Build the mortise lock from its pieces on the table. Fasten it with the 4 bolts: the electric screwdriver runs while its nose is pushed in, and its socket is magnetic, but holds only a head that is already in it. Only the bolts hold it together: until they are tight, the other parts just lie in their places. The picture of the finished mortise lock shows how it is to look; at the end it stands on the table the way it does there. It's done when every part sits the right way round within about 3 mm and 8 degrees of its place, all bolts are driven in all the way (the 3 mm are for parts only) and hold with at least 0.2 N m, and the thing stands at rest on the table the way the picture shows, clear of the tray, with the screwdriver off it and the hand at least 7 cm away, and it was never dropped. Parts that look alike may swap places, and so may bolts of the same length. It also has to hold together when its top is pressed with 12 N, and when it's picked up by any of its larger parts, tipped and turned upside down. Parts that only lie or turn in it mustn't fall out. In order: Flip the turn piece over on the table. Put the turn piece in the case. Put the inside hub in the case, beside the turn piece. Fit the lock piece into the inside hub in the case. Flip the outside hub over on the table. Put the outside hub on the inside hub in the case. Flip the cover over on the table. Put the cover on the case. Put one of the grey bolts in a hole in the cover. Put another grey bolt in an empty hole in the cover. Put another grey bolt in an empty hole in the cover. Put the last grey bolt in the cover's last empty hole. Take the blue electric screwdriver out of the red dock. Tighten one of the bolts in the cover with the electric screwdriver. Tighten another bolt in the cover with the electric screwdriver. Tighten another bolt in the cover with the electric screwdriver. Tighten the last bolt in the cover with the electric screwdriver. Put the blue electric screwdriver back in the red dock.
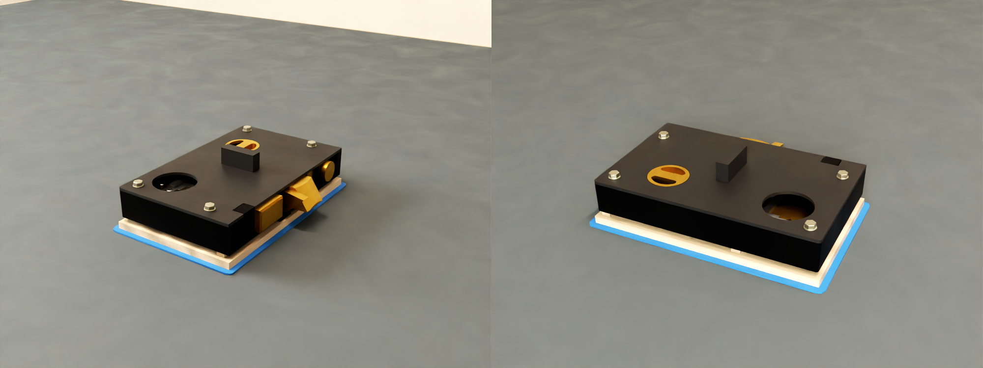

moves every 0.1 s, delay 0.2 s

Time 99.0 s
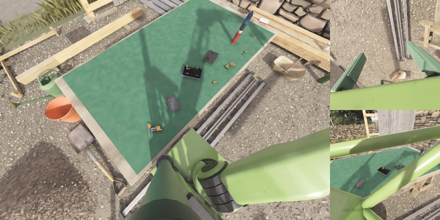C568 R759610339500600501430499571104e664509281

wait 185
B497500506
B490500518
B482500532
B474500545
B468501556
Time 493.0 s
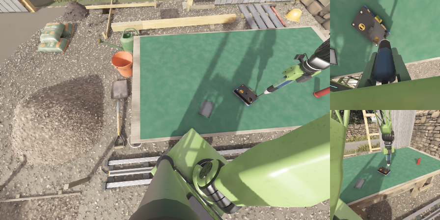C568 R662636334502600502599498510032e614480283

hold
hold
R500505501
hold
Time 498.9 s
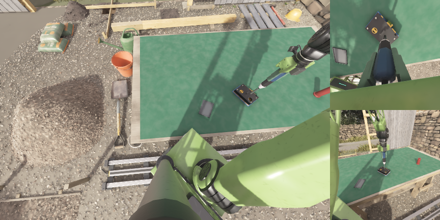C568 R647630342501600501599498511032e604477284

R471502517
R478502513
R485502508
R493501504
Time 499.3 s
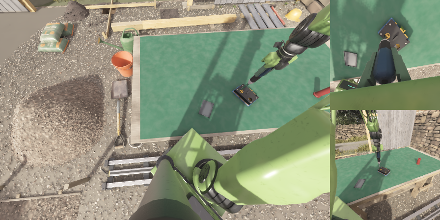C568 R635631349501600501599498511032e598477288

hold
hold
hold
hold
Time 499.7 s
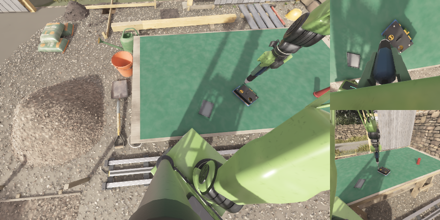C568 R633632350501600501599499511032e597477289

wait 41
R499501501
R499503501
R500504501
R500504500
R500504500
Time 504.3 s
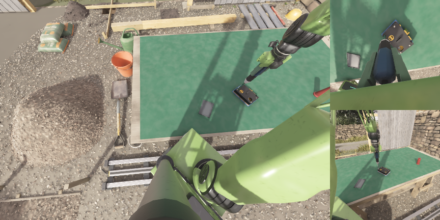C568 R633633350501600501599499511032e597478291

R499504500
R500504500
hold
R499502499500500501500
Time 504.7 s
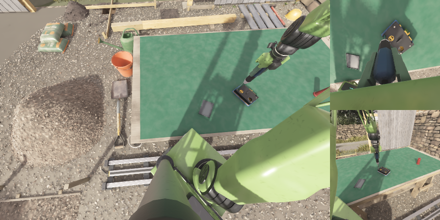C568 R633635351502600501599498511032e598479292

hold
R499503501
hold
hold
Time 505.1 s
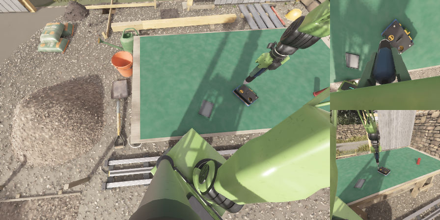C568 R633635350501600501599499511032e598479292

R500502500
hold
R500503500
R500503500
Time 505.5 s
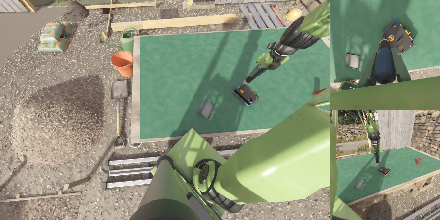C568 R633635350501600501599499511032e598479292

hold
R500503500
hold
hold
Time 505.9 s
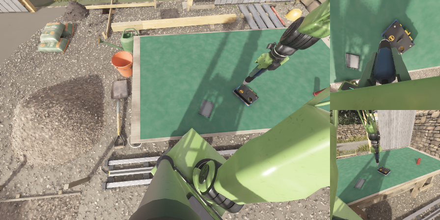C568 R633635350501600501599499511032e598479292

R500503500
R500504501
R500505501
R500503500
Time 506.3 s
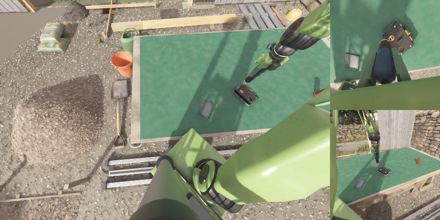C568 R633636351501600501599499511032e598479292

hold
hold
hold
R500504500
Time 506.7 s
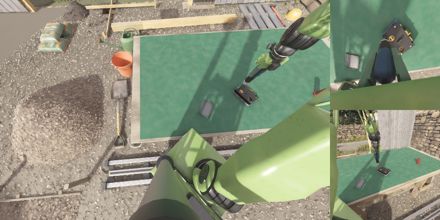C568 R633636351501600501599499511032e598479292

hold
hold
hold
hold
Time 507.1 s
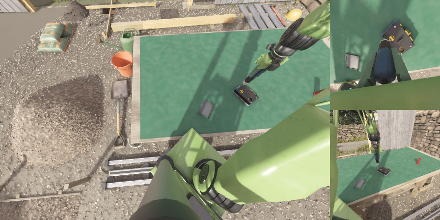C568 R633636350501600501599499511032e598479293

hold
hold
hold
hold
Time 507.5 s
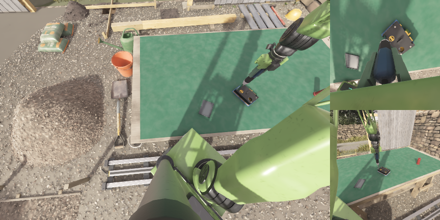C568 R633636351501600501599499512032e599479293

hold
hold
R500501500
R500498500
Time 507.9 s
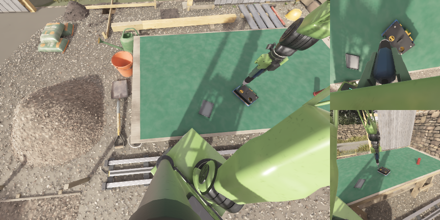C568 R633636351501600501599499511032e599479293

R501496500
R500494500
R503490502
R510485506
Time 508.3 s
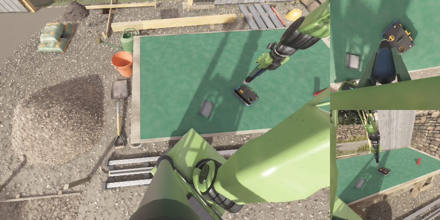C568 R633635350501600501599499511032e598479291

R516488512
R522496516500501500500
R521501516
R515502511
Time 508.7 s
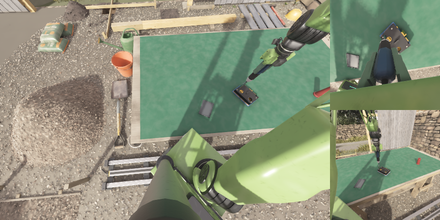C568 R638630354501600501599499511032e600480292

R508502507
R504500503
hold
hold
